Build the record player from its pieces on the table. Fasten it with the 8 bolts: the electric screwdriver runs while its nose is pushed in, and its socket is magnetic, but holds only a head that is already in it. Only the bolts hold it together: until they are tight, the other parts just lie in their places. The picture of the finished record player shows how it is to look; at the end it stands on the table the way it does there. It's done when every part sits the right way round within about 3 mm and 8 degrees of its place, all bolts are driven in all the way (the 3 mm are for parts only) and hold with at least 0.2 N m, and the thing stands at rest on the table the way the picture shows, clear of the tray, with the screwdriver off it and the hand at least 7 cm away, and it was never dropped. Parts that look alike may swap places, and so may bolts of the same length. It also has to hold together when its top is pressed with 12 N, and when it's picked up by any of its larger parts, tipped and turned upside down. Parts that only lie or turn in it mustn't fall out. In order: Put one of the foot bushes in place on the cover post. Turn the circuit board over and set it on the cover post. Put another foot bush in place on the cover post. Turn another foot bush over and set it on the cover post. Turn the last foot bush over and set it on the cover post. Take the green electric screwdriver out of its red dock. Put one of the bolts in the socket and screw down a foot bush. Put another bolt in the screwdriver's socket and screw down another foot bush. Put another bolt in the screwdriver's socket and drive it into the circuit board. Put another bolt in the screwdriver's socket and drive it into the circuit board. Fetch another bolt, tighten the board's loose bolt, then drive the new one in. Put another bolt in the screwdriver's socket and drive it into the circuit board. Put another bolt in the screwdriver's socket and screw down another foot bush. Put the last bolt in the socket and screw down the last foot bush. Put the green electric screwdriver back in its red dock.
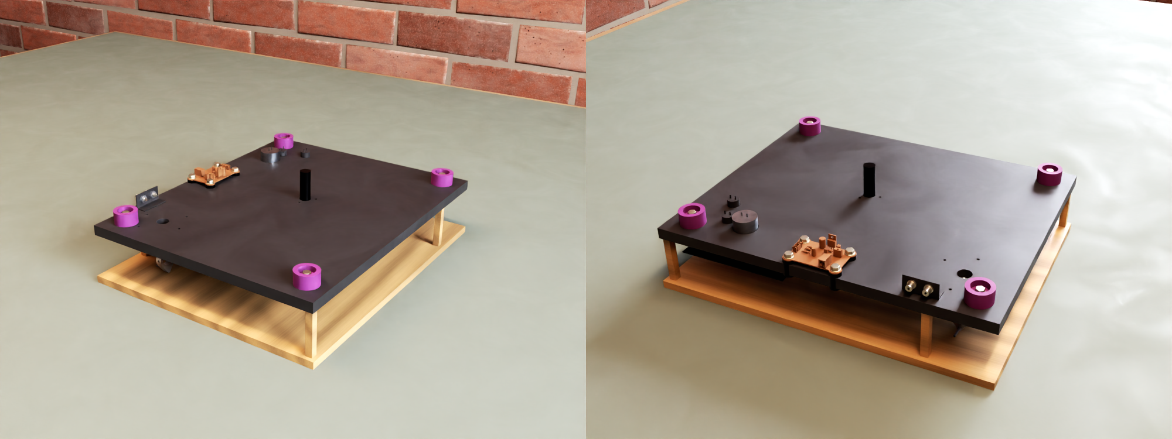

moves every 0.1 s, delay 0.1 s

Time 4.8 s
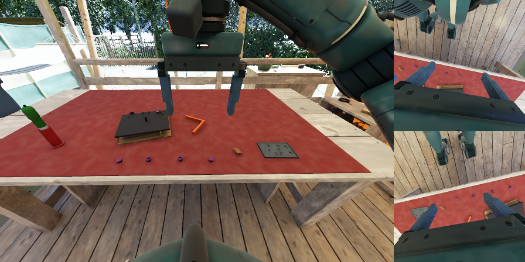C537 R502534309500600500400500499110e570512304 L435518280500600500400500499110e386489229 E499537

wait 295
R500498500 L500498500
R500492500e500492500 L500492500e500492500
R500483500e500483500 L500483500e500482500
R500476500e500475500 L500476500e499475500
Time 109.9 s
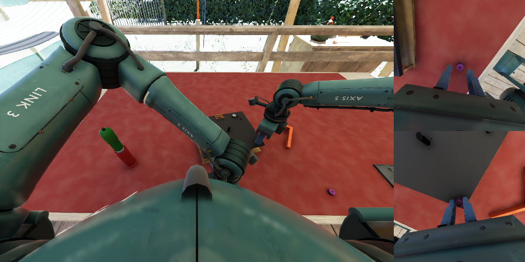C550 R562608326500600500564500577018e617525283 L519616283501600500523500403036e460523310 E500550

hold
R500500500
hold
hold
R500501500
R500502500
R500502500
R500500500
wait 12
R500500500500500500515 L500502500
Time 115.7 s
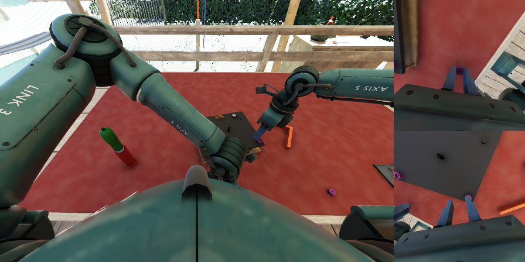C550 R554594324478597500578518561029e622525275 L518611284510599500525497403018e449519311 E500550

R465466489489526527500 L489455516497492473500
R465466489486525528500e510505483 L488454516497491471500e415498485
R466466489484524528504 L487454516496491469500
R467466488482522528500 L487454518494492468500
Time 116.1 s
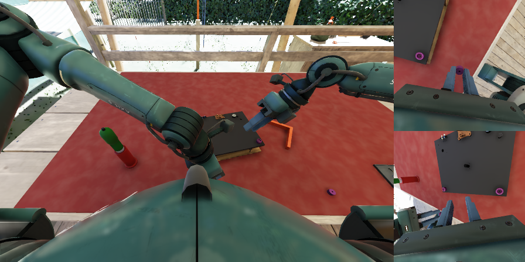C550 R539579320441581500579557523029e627527268 L514591291548588500533482407018e413519305 E500550

R467467488480519528500 L486454518492493467500e425524461
R468467489478517528497 L486454518491493467500
R470469490476515527500 L486455518491494467500
R471472490476512526500 L486457519491495468500
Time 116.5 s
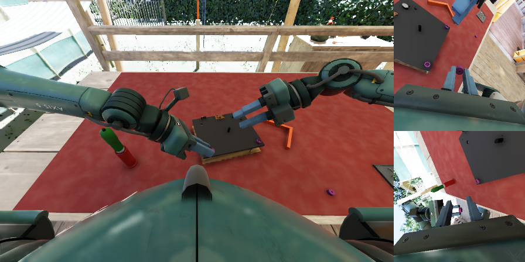C550 R526565315414551500550585482030e629531265 L508572298583555499528457414018e386531288 E500550

R473474491476509525500 L486460520492496470500
R473475490475507526500 L486464518492497472500
R473477490476505525500 L486470515492498474500
R475484491482503519500 L489478511493499479500
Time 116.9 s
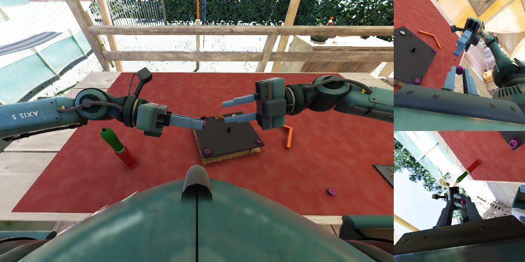C550 R514554311401516500513583446030e628538267 L501555306599517500510439422018e377552275 E500550

R478490494488501512505 L493485508496500486500
R480494496494500506500 L498492504498500493500
R484497498498500503500
R491499499500500501497
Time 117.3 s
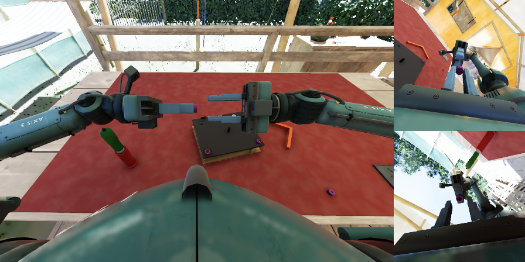C550 R505550309400501501500575433035e625542273 L498550309600500500500434425018e377558273 E500550

R497500499
hold
hold
hold
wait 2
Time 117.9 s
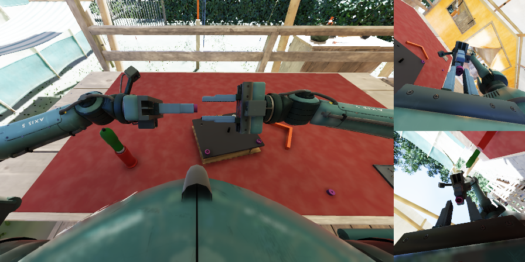C550 R503550309400500501499575433032e625543274 L499550308600500500500434425018e378558273 E500550

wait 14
R499500500
R495500500
R492499500
R490499499
R491499499
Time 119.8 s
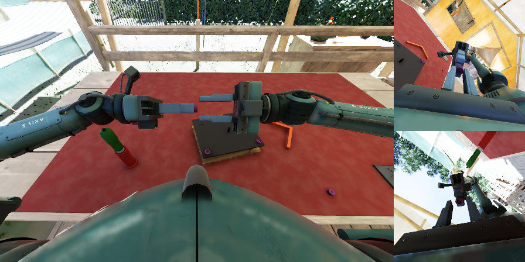C550 R500550308400500501500575433032e623543276 L499550308600500500500434425018e378558273 E500550

hold
R498500500
hold
R500500500
R500500500500500500468
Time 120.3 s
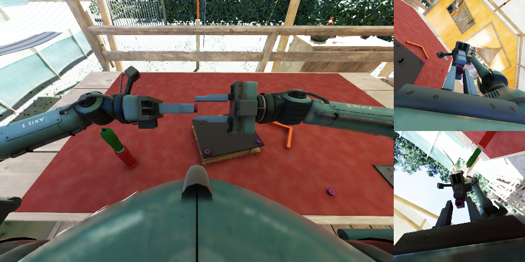C550 R499550308400500501499575433032e622543277 L499550308600500500500434425018e378558273 E500550

hold
R500500500
hold
hold
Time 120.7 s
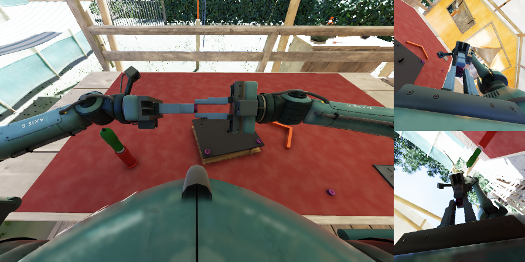C550 R499550308400500501499575433019e622543277 L499550308600500500500434425018e378558273 E500550

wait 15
L500500500500500500514
L500500500500500500511
hold
hold
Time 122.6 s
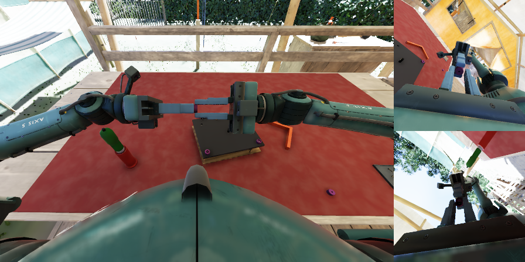C550 R499550308400500501500575433019e622543277 L499550308600500500500434425029e378558273 E500550

L499500500
L492499500
R501500500 L483497500501500503500
R507500501501500499500 L477489502504501511500
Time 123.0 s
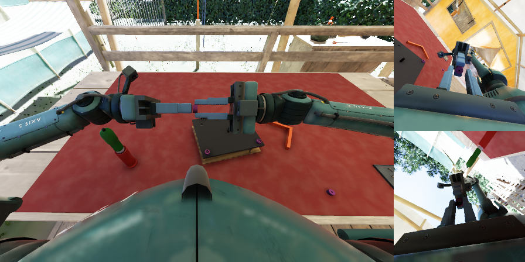C550 R499550308400500501500575433019e622543277 L495550308600502500501434425029e376557270 E500550

R513500502503500498500 L473479506507502521504
R516503505510499493500 L470473509510503529500
R515507510519499488500 L467471511511503534500
R513509513527497483500 L463476511510504535500
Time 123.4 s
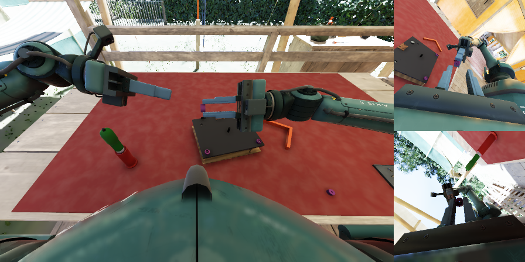C550 R505551311400510501508583445019e625538274 L483539312592539499521449416033e373539270 E500550

R513510515531494480500e497468501 L459483511509505534500
R513511516533491478500 L455495512509507534500e510475515
R513511517532489478500e493473506 L452505514508508533500
R514512518531486478500 L449515516506509532500
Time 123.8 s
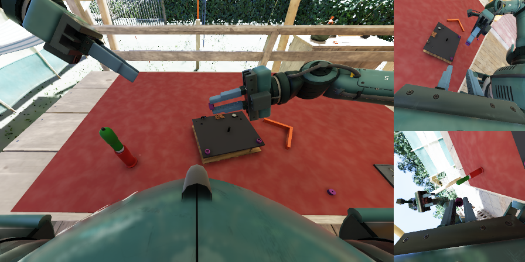C550 R510556317408539500539592491019e623526275 L464536317563578500532474409033e377529276 E500550

R515515519529484478500 L446523516505510531500
R516515521528482478500 L448527514504510528500
R518516522527480478500 L452530513502509526505
R520517523525478479500 L457534512501507522500e498502497
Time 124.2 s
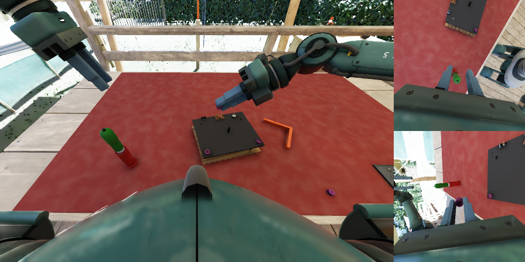C550 R518562326425566500561569539019e618519280 L442546323527596500528492404033e378527277 E500550

R521518524522476479500e483489515 L461538512501506518500
R522519526520473478500 L466543510501505513497
R523520527519472478500 L471547509500504509500
R524521528517471479500 L475549509500502506500
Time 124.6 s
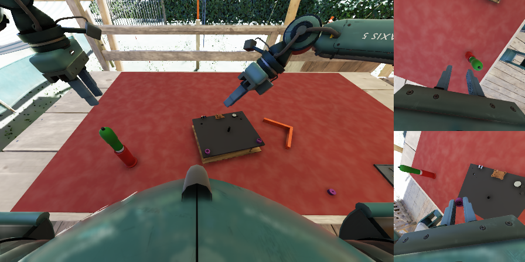C550 R527569336450586500554532578019e611515287 L427563328507600500522498402035e375531274 E500550

R524522528514470479500 L478549508500502504500
R524521528511469479500 L481545506500501503500
R525521529509469479500e475497519 L482540505500501503500
R525523530507473482500 L487530504501500502504
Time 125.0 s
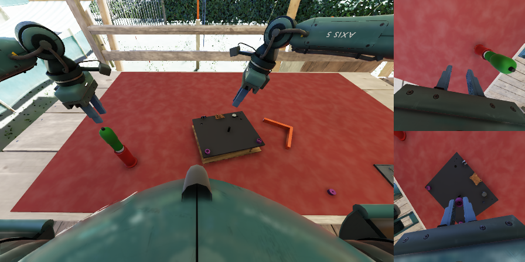C550 R538579348479598499518505598019e601515295 L418582331501600499520499402035e373537271 E500550

R525526531505477485500 L491520502501500501500
R526531531502483489500 L495510500500500500497
R525532532501488492500
R521531528501492495500
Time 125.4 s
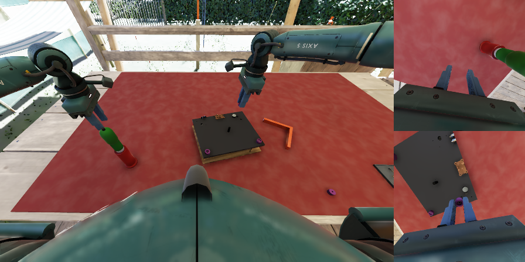C550 R549591361496600499492500600019e593521302 L416588331501600500520500402036e372538269 E500550

R515527522501495497500
R509522513501497498500 L500500500
R504517506
R501510502
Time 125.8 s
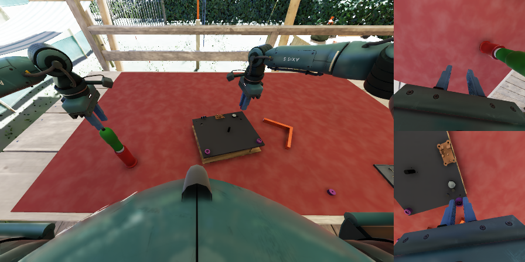C550 R553601368500600500486500599019e590527305 L416588331501600500520500402036e372538269 E500550

R500504500
hold
hold
hold
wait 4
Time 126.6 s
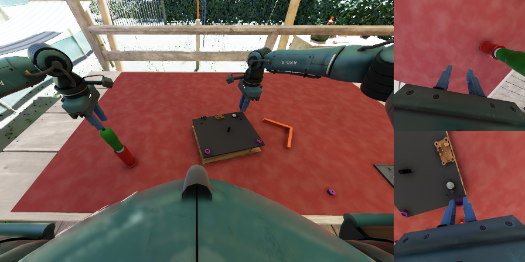C550 R553602368500600500486500599019e590527305 L416588331501600500520500402036e372538269 E500550

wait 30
R500504500
R499511500
R499515500
R500514500
R500510501
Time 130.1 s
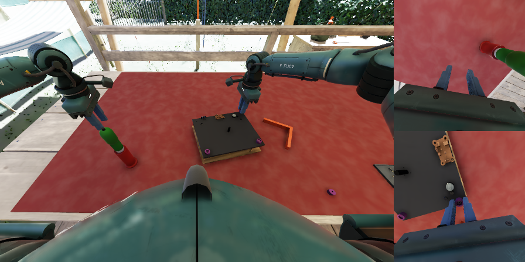C550 R553606368500600500486500599019e589530306 L416588331501600500520500402036e372538269 E500550

R500506501
R500504500
hold
hold
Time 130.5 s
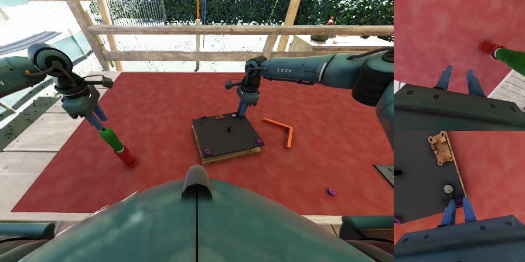C550 R553609368500600500486500599019e589531306 L416588331501600500520500402036e373538269 E500550

hold
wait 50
R500500500500500500514
R500500500500500500511
hold
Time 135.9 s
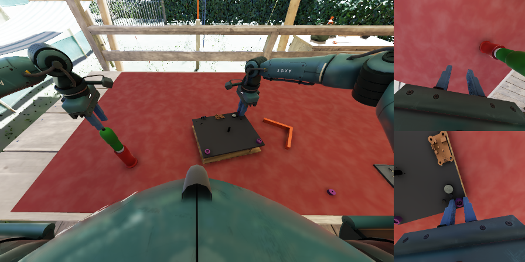C550 R553609368500600500486500599028e589531306 L416588331501600500520500402036e372538269 E500550

hold
hold
R500494499
R502487497
R506484491e510486493
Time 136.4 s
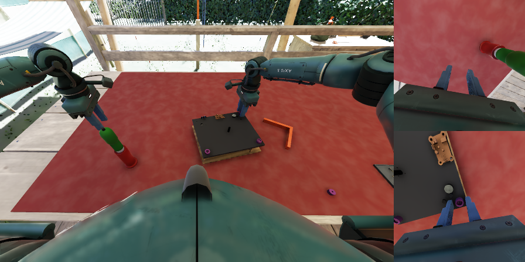C550 R553607368500600500486500599030e590529305 L416588331501600500520500402036e372538269 E500550

R512485484 Le500497500
R520487473
R527489464500500500504
R531494460
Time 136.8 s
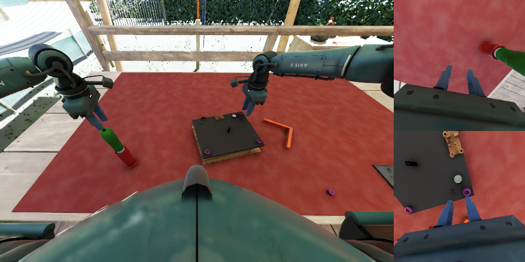C550 R559602359500600501486499599031e602523297 L416589331501600500520500402036e373538269 E500550

R531495460
R530498458
R529501457
R529503457499500500500e534514459
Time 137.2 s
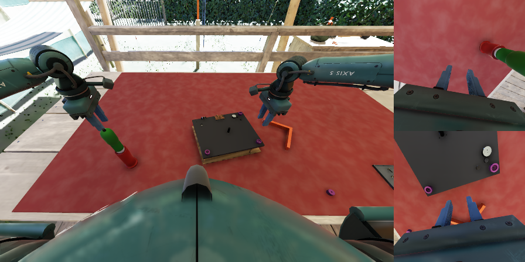C550 R572600341500600501486499599034e618523282 L416589331501600500520500402036e372538269 E500550

R529502458
R530503457
R530504458
R530506457e520524448
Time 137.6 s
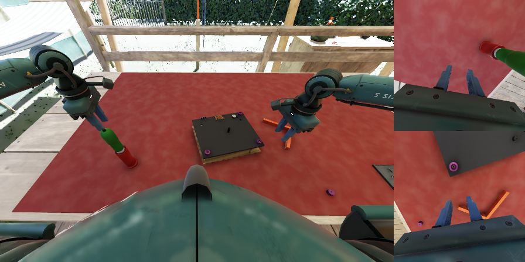C550 R584601323499600501486499599034e630530262 L416589331501600500520500402036e372538269 E500550

R530507458
R530507459
R529507461499500500505
R530508460
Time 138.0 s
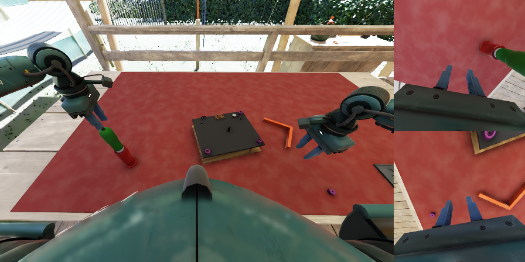C550 R597603305499600501486499599034e635540238 L416588331501600500520500402036e372538269 E500550

R531510460499500499497
R531512460
R528514463500500500500
R522516471
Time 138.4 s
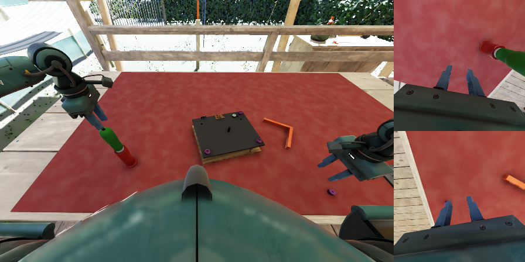C550 R610608288500600500486500599035e631548214 L416588331501600500520500402036e372538269 E500550

R515516481
R509516490e495504489
R504514495
R501509499
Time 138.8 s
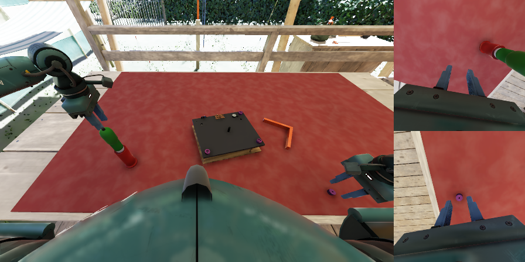C550 R616615281499600500486500599035e629550208 L416588331501600500520500402036e372538269 E500550

hold
hold
R500500500
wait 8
R500501500
R500505501
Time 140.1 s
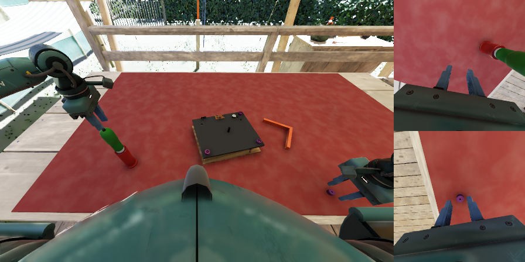C550 R616617281499600500486500599035e629550208 L416588331501600500520500402036e372538269 E500550

R501509501
R501511501
R500510501
R499506501
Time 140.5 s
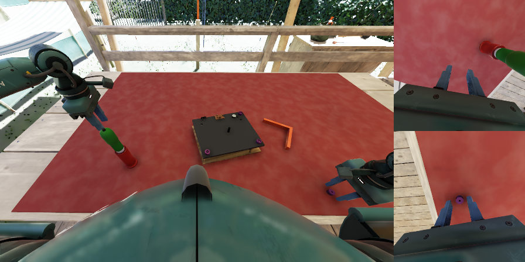C550 R616620281499600500486500599035e629549210 L416588331501600500520500402036e372538269 E500550

hold
hold
hold
R500500500500500500465
hold
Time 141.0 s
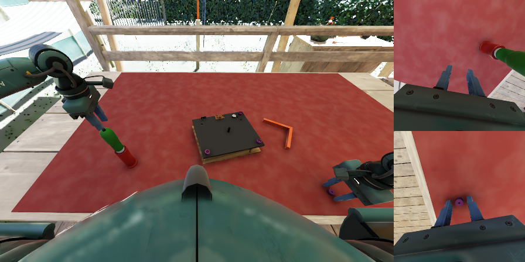C550 R616621281500600500486500599033e630549210 L416588331501600500520500402036e372538269 E500550

hold
hold
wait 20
R500499500
R499493500 L502494500500501499500
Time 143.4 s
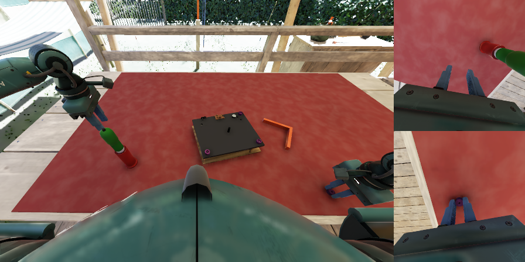C550 R616621282500600500486500599018e630549210 L416588331501600500520500402036e372538269 E500550

R498485500500500501500e498504496 L506487499500503497500
R490478502500502504500 L511476497500505494500
R480473505500505508500 L516466495501506491500
R468470508499507512500 L519459494501507488500
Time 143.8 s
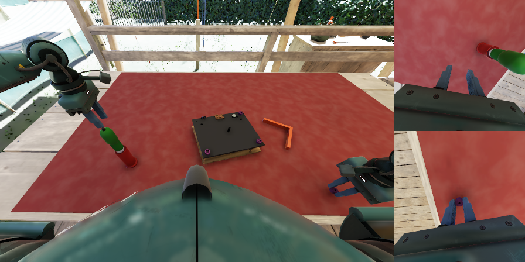C550 R613614282496600500489499599018e629550209 L419581330507600500515499401036e372536269 E500550

R460469510498508516500e504503513 L522456493501508487500
R454469511498509518500 L524454493501509486500
R452469510498510519500 L527455493502510485500e502489502
R451470509497510519500 L529458492503510484500
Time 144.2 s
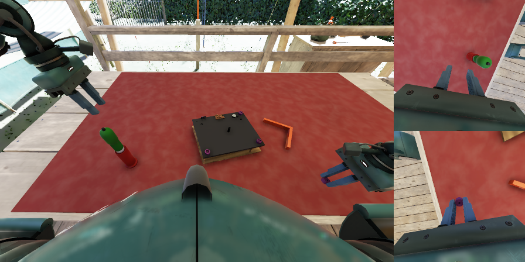C550 R595601286473596500501500600018e631550215 L429562327526597500503499400036e373532269 E500550

R450470510496510519500 L532461491504511482503
R450470511495510520500 L537465491506513479500
R451470511494510520500 L541468490508513476495
R451470512494509521500 L545470488510514474500
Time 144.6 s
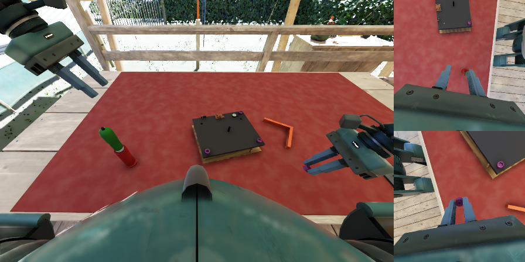C550 R575587291448585500515509599018e633546223 L443545323552586500486509401039e373531270 E500550

R450471513494509521500 L547473487511514472500
R449472513493508521500 L547478487513513472500
R448472512492508521500 L546483487514511472500
R447472512491508521500 L544491487515509472500e496513492
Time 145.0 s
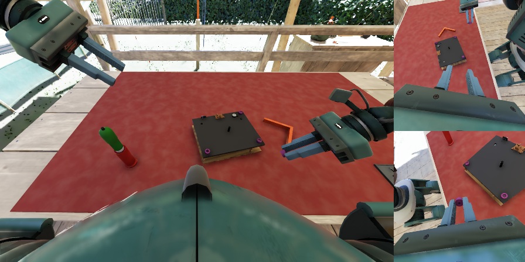C550 R553574296425566500521524595018e635541234 L463534318581559500475533409034e372535268 E500550

R449472513491507521500 L541500487515507474500
R449473514491506521500e496479537 L537512489514506476503
R449475514490506521500 L533524491513504478500
R449476514490505521500 L530531491513503480496
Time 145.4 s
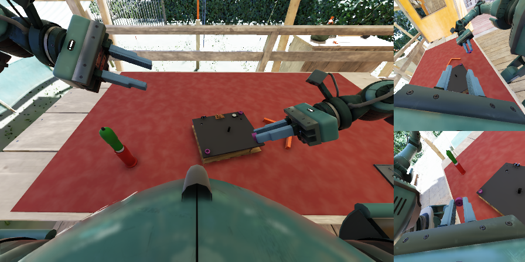C550 R531564301409541500519544588018e633534250 L480536312596526499483559421037e371544266 E500550

R449476514489504521500e486492547 L528534490512502482500
R453478514489504520500 L525527492509501486500
R458481512490503519500 L523518495506500491500
R467486508493502515500 L521509497504500495500
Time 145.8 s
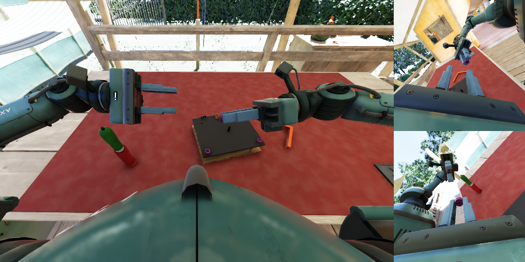C550 R511552306401514500508562578018e627532269 L491547309600503499498573431033e375556269 E500550

R476492506495502511500 L519505498
R487496505497501506500 L511502499
hold
R499500500
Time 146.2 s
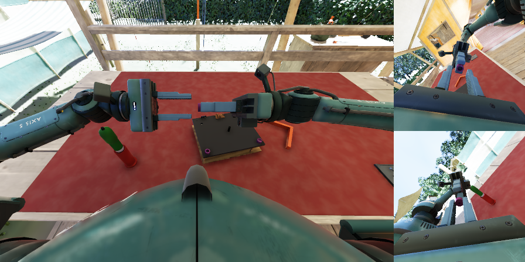C550 R502549309400500500500567574018e623537276 L497549308600500499500574433033e377559272 E500550

L500500500
hold
hold
hold
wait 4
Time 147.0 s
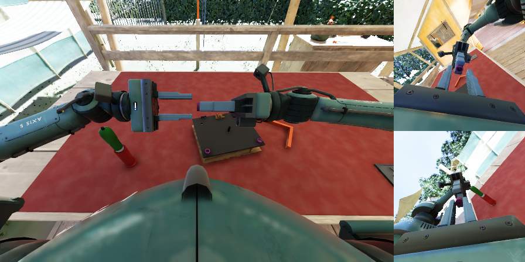C550 R502549308400500501501567574018e623537276 L498549308600500499499574433033e378559272 E500550

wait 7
L502500500
L506500500
L508500500
L509500500
L507500501
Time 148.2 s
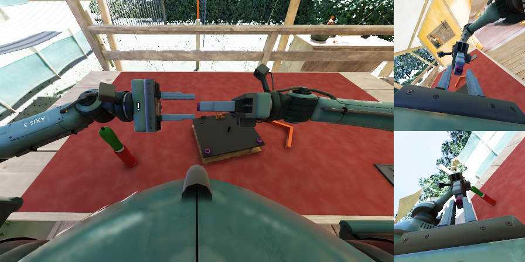C550 R502549308400500501501567574018e623537276 L500549308600500499499574433033e379559275 E500550

hold
L501500500
hold
hold
L500500500500500500467
